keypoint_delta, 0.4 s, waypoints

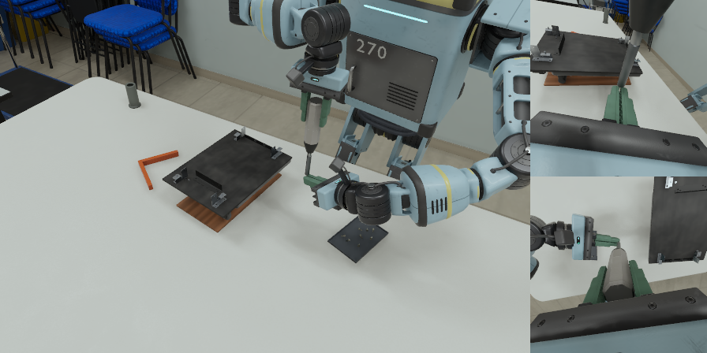R 123 480 734, 1 100 0, -88 0 48, 34. L 132 662 726, -55 37 75, 81 0 59, 2. Base. Camera 826, 2 67 74, 100 -3 0

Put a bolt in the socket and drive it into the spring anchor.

R500499500471501516528500484 L501500498497500497504500502 B500500500
